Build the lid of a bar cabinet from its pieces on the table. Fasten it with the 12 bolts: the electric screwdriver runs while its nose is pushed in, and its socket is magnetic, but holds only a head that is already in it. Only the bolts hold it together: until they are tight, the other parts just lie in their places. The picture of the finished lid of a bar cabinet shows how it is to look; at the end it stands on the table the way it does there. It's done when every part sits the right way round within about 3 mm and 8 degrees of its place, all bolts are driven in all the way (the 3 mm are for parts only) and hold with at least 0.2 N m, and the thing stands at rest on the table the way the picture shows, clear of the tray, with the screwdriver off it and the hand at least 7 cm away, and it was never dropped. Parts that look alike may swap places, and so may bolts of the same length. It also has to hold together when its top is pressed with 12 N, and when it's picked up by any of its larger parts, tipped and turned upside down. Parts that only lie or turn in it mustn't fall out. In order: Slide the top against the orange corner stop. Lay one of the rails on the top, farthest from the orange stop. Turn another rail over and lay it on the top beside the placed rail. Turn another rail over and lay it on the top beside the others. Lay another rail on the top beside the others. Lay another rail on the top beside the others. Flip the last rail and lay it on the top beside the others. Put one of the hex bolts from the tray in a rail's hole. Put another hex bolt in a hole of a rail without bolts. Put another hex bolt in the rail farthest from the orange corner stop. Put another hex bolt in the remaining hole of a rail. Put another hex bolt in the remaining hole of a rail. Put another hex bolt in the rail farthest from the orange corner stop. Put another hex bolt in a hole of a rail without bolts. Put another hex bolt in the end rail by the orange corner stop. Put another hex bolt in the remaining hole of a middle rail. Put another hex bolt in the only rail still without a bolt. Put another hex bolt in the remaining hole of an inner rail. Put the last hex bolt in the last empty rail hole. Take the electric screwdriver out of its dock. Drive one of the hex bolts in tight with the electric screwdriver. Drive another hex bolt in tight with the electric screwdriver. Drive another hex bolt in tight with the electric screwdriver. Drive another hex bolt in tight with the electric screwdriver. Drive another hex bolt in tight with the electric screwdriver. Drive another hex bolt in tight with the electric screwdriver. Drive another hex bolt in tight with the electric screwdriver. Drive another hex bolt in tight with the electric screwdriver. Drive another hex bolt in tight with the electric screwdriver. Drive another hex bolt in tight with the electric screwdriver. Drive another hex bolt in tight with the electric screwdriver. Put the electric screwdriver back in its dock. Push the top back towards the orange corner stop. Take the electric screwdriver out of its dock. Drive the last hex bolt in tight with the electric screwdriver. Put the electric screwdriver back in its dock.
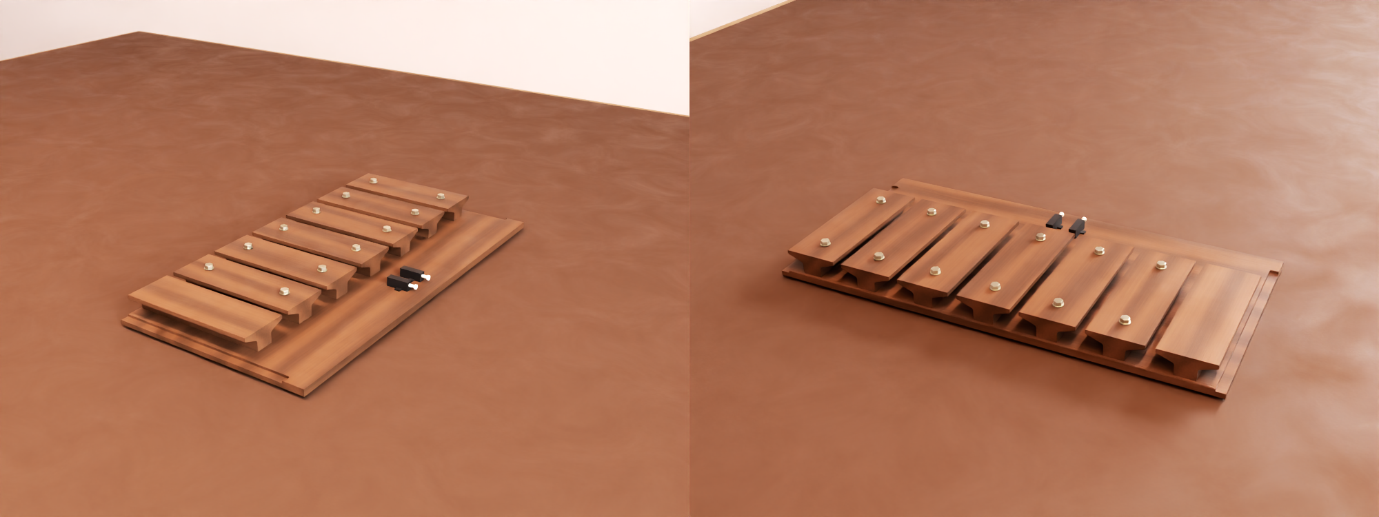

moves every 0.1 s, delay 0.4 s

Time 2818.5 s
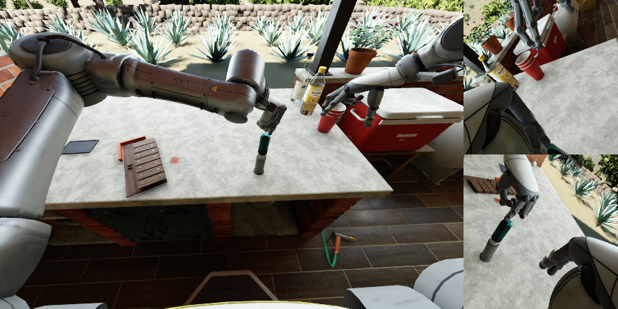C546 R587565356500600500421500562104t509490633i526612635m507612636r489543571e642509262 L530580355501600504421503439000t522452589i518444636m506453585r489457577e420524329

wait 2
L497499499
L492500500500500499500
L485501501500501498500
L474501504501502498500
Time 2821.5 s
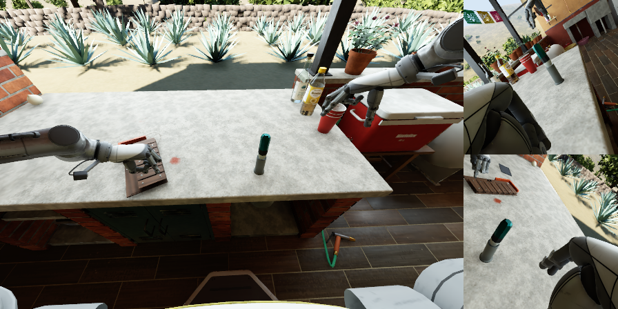C546 R587565356500600500421500561104t509490633i526612635m507612636r489543571e643509263 L430611337532595506414531459000t523452586i518448635m506453581r489457572e347536261

L500510499
hold
hold
L500499499
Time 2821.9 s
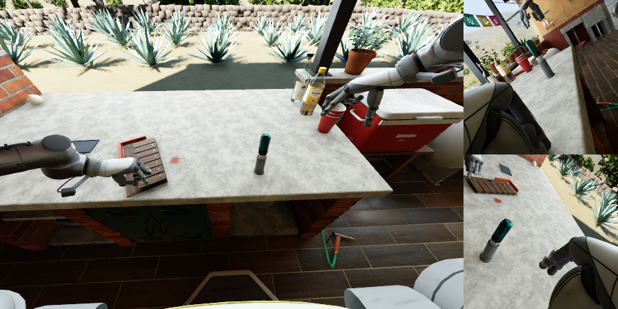C546 R587565356500600500421500562104t509490633i526612635m507612636r489543571e643509263 L418623331535593505414534462000t523452586i518448635m506453581r489457572e346540255

hold
hold
hold
hold
hold
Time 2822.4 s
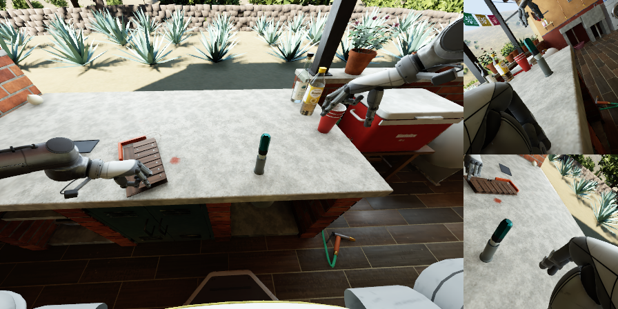C546 R587565356500600500421500562104t509490633i526612635m507612636r489543571e643509263 L418624331535594504414534462000t523452586i518448635m506453581r489457572e346541256

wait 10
L500504499
L500509500
L500514500
L500516500
L499513501e501507507
Re499499502 L498507503
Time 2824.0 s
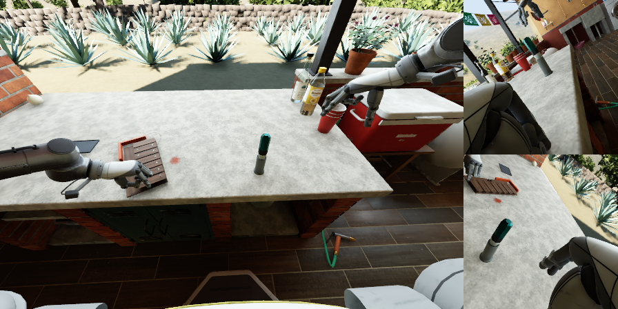C546 R587566356500600500421500562104t509490633i526612635m507612636r489543571e643509263 L418625331535594504414534462000t523452586i518448635m506453581r489457572e346542256

L497503505e501503506
Re499504502 L496501505
L496499505
L497500505
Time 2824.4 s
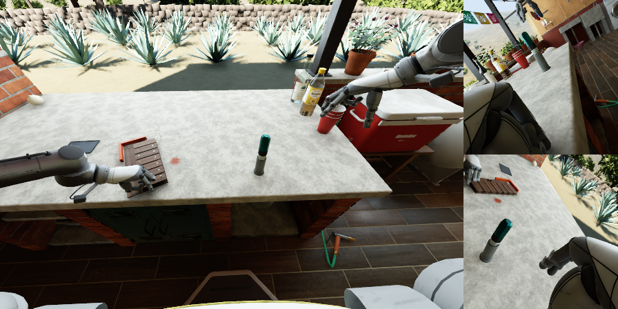C546 R587567356500600500421500562104t509490633i526612635m507612636r489543571e643509263 L418633331535594504414534462000t523452586i518448635m506453581r489457572e346547258

L496499507e502499507
L496500507
L496500507i500502499
L495500506
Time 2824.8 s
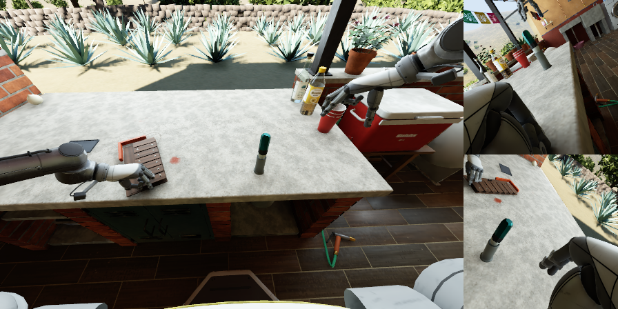C546 R587565356500600500421500562104t509490633i526612635m507612636r489543571e643509263 L417632334535594504414534462000t523452586i519448635m506453581r489457572e346548259

L495499506i500502499
L495500507
L496499506i500500501
L497500505
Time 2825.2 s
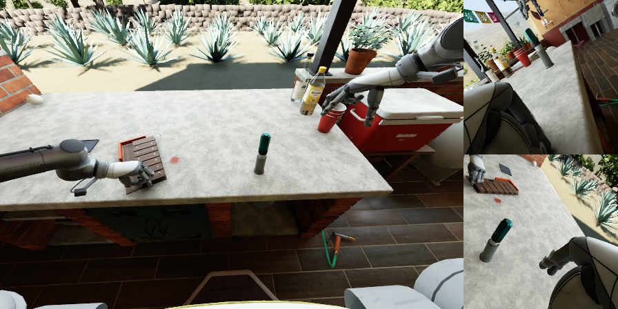C546 R587565356500600500421500562104t509490633i526612635m507612636r489543571e643509263 L415632337535594504414534462000t523452586i519449634m506453581r489457572e346548261

L498500503
Li499498501
L501499498
L502499495i499497501
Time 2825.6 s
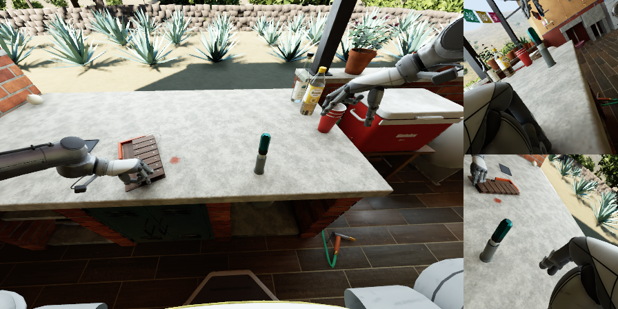C546 R587565356500600500421500562104t509490633i526612635m507612636r489543571e643509263 L414632340535594504414534462000t523452586i519450634m506453581r489457572e347549262

L502500495
L501499497i500501500
hold
hold
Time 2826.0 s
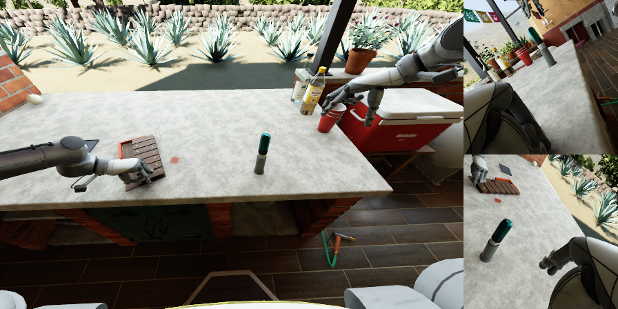C546 R587565356500600500421500562104t509490633i526612635m507612636r489543571e643509263 L414632340535594504414534462000t523452586i519448634m506453581r489457572e347549262

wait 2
L501497498
L501492497
L501484497
L501476496
L502470496
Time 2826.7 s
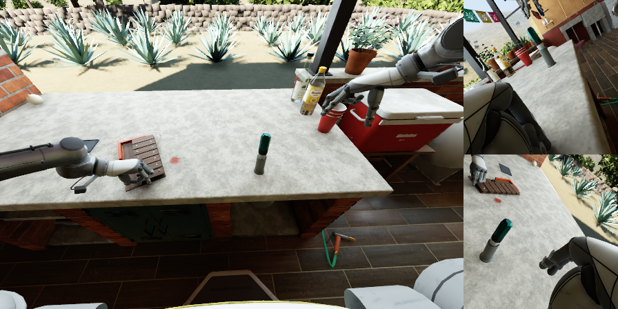C546 R587565356500600500421500562104t509490633i526612635m507612636r489543571e643509263 L414632339535594504414534462000t523452586i519449634m506453581r489457572e347548262

L501468498
L500473499
L500481500
L500489500e501493501
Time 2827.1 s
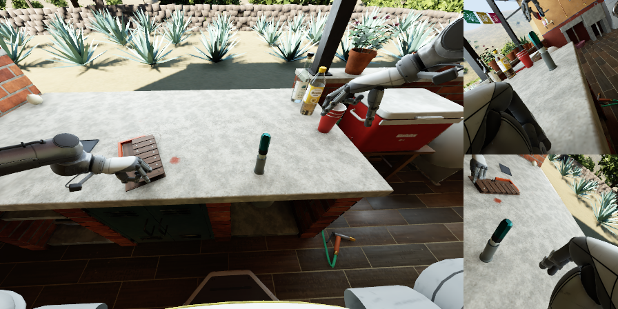C546 R587565356500600500421500562104t509490633i526612635m507612636r489543571e643509263 L415626338535594504414534462000t523452586i519449634m506453581r489457572e346544259

hold
hold
hold
L500499499
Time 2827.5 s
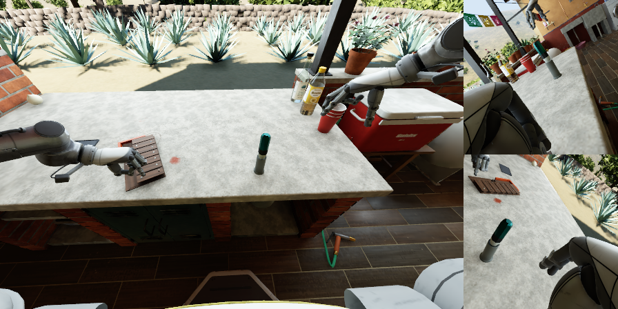C546 R587565356500600500421500562104t509490633i526612635m507612636r489543571e643509263 L415614338535594505414534462000t523452586i519449634m506453581r489457572e346538256

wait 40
L500499502
L499498508499499501500
L498497515499499502500
L496497520499500503500
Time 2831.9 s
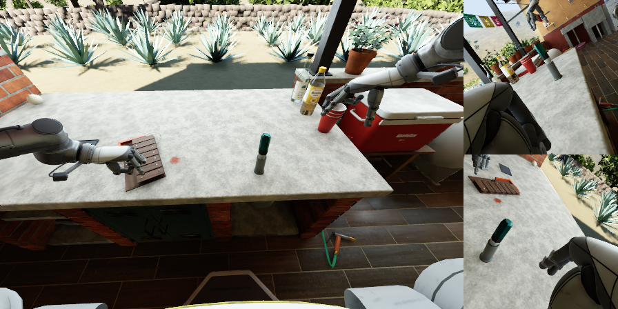C546 R587565356500600500421500562104t509490633i526612635m507612636r489543571e643509263 L415614338535594504414534462000t523452586i519449634m506453581r489457572e346537257

L495497528498500504500
L495497537498499505500
L495497543497499505500
L494498546497500506500e516509541
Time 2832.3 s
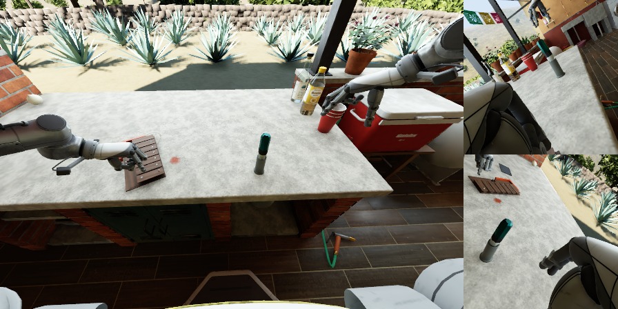C546 R587565356500600500421500562104t509490633i526612635m507612636r489543571e643509263 L414613342533594503413532461000t523452586i519449634m506453581r489457572e347538259

Re499498502 L493500547498500507500
L493502547498499507500e523509543
L493503547498499506500
L493501547498499506500
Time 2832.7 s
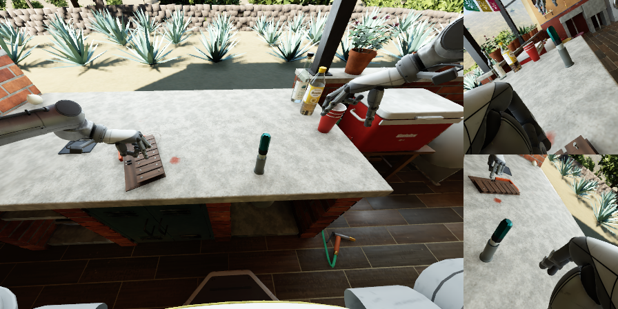C546 R587565356500600500421500562104t509490633i526612635m507612636r489543571e643509263 L412612357528596500412525460000t523452586i519449634m506453581r489457572e350543271

L494506545498499507500
L494508546498499507500e543509548
Re499499503 L496513536498499505500
L499519522499500504500
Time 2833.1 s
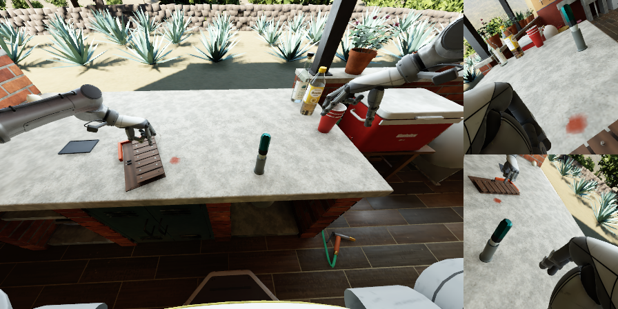C546 R587565356500600500421500562104t509490633i526612635m507612636r489543571e643509262 L407613380519598495410515459000t523452586i519449634m506453581r489457572e359547290

L499519509
L499516501
L499508499
hold
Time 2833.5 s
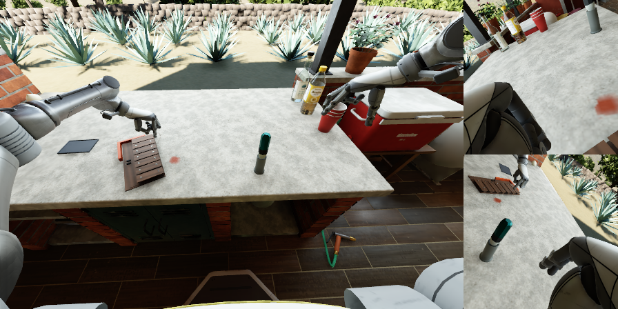C546 R587565356500600500421500562104t509490633i526612635m507612636r489543571e643510262 L405618397512599490410507458000t523452586i519449634m506453581r489457572e376552308

hold
hold
hold
hold
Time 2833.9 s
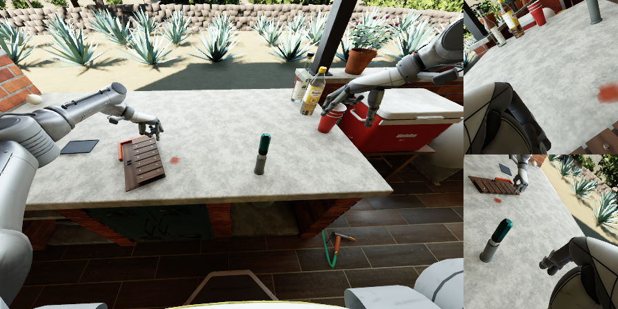C546 R587565356500600500421500562104t509490633i526612635m507612636r489543571e643509262 L405624399510599491409505458000t523452586i519449634m506453581r489457572e381556312

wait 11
L500501499
L500504498
L499508498
L499512498
L499514497
L498513496
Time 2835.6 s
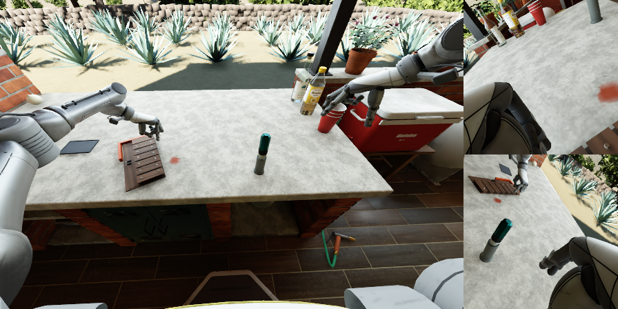C546 R587565356500600500421500561104t509490633i526612635m507612636r489543571e643509262 L405625399510599491409505458000t523452586i519449634m506453581r489457572e381556312

L497509496
L495504496
L495500496
L494499496
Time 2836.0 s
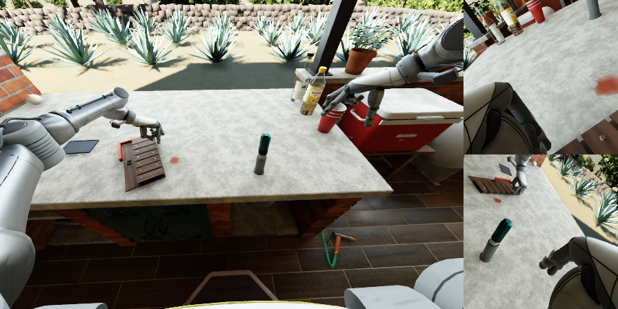C546 R587565356500600500421500562104t509490633i526612635m507612636r489543571e643509262 L404630398510599491410505458000t523452586i519449634m506453581r489457572e381559312

L496499496
hold
L500500499
L503499501
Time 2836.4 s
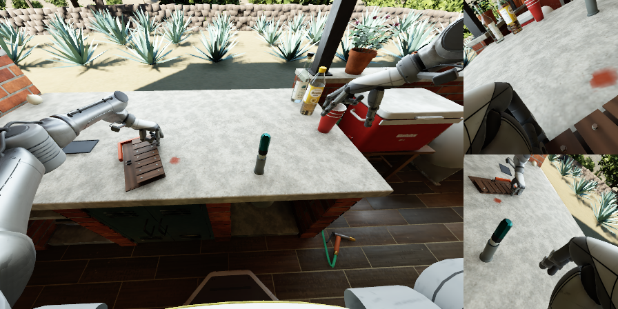C546 R587565356500600500421500561104t509490633i526612635m507612636r489543571e643509262 L403632397510599491410505458000t523452586i518448635m506453581r489457572e381560312

L504498501
hold
hold
hold
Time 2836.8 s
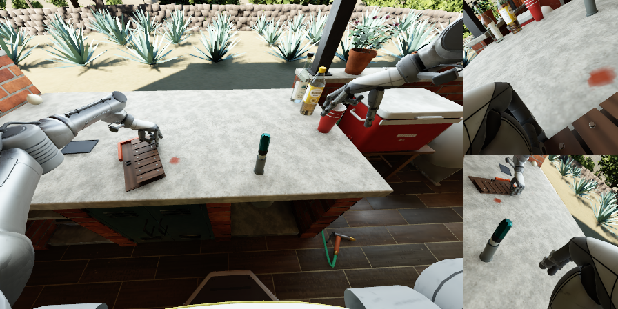C546 R587565356500600500421500562104t509490633i526612635m507612636r489543571e643509262 L402632397510599491410505458000t523452586i519448635m506453581r489457572e380561311

hold
hold
L500497499
L501493499
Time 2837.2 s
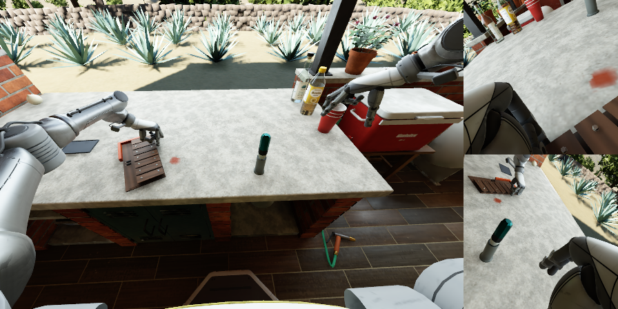C546 R587565356500600500421500562104t509490633i526612635m507612636r489543571e643509262 L403632397510599491409505458000t523452586i519448634m506453581r489457572e381560312

L502486499
L503477500
L502470501
L502467500e499482501
Re499499504 L502470498
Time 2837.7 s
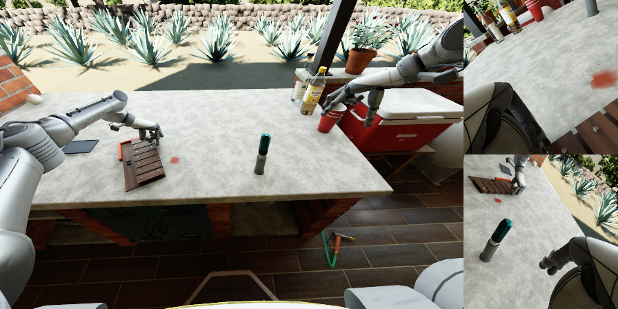C546 R587565356500600500421500562104t509490633i526612635m507612636r489543571e643509262 L403631397510599491409505458000t523452586i519448634m506453581r489457572e380560311

L501477498
L500486499
L500496498
hold
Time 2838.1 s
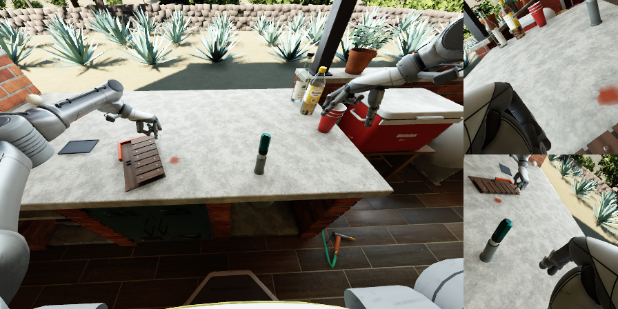C546 R587565356500600500421500561104t509490633i526612635m507612636r489543571e643509262 L404619398510599491410505458000t523452586i519448634m506453581r489457572e378552311

hold
hold
hold
hold
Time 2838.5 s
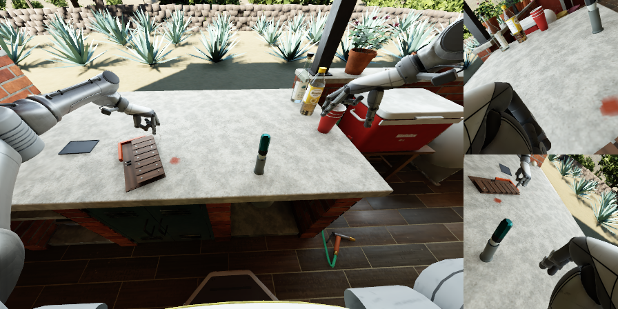C546 R587566356500600500421500562104t509490633i526612635m507612636r489543571e643510262 L404614398510599491409505458000t523452586i519448634m506453581r489457572e378549310

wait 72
Lt500500504i499495501m500500501
Lt497503522i499478505m500498516r500502508
Lt492522543i500461505m499483539r499495533
Lt489546541i504452500m499449549r498469554
Lt490550521i506468497m501446533r497435547
Lt494533503i505479496m501462512r499443524
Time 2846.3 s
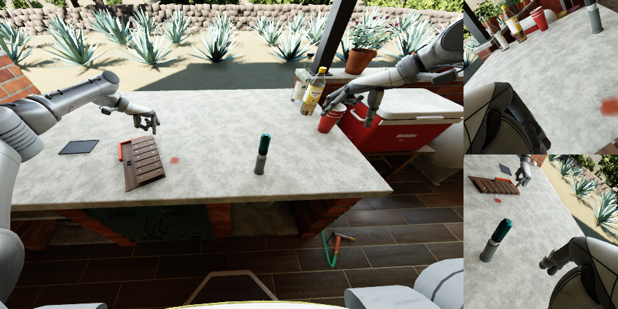C546 R587566356500600500421500562104t509490633i526612635m507612636r489543571e643510262 L404614398510599491409505458000t522452590i518445635m506453582r489457572e378549310

Lt498515498i504490498m501480501r503465502
Lt499506499i502495499m500489500r502486498
hold
Lr500497499
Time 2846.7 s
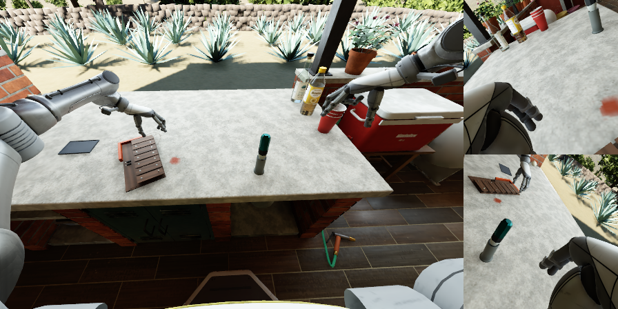C546 R587566356500600500421500562104t509490633i526612635m507612636r489543571e643510262 L404614398510599491409505458076t511494635i521397637m505408634r486424629e378549310

Lt500501500
hold
hold
hold
Lt500499500i500501500m500501500r500501500
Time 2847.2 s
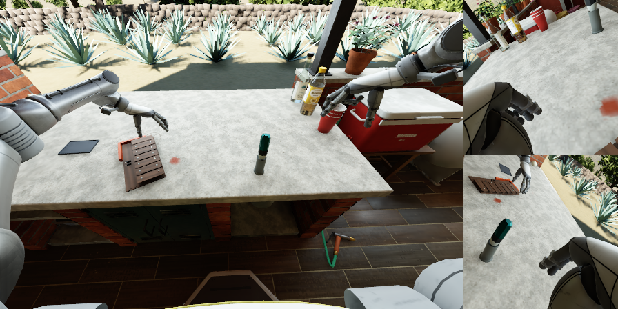C546 R587566356500600500421500562104t509490633i526612635m507612636r489543571e643510262 L404614398510599491409505458104t509510633i525388635m506388635r488387631e378549310

L503497498
L508495497500499500500i500502500r500501500
L516492494500498501500t500498501i500502501r500502500
L525489490500498501500t500493502i500505501m500502500r500505500
L534485488501498501500t500482503i499511502m500506500r500505500
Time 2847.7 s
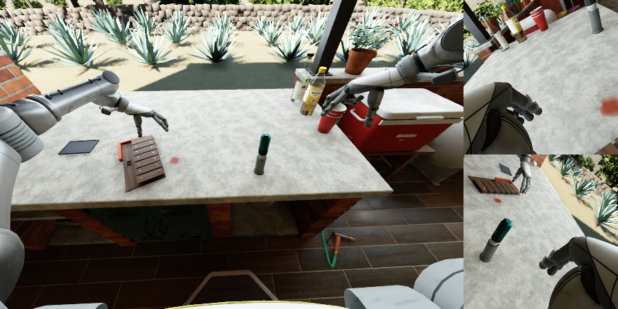C546 R587566356500600500421500562104t509490633i526612635m507612636r489543571e643510262 L405613398510599491410505458104t509510633i525389635m506388635r488387631e378549310

L541482487501497501500t500475503i499515502m500508501r500505500
L545480486500496501500t500473501i499516501m500510500r500504500
L546480485500496501500t499476498i500514500m500509500r500505500
L546480485500497501500t498486497r500504500
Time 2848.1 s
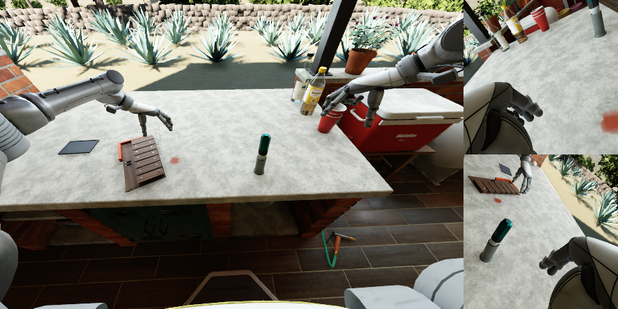C546 R587566356500600500421500561104t509490633i526612635m507612636r489543571e643510262 L411611396509599491410504456100t509506634i525392636m506389635r488390631e375546307

L546480485500497500500t498488496i500508499m500506500r500503500e507481504
L546480485500497500500t497498498i500503499r500502500
L546481484500497501500t498504499i500503499m500510500r500512501
L545482484501497501500t497515500i501498499m500509500r500515500
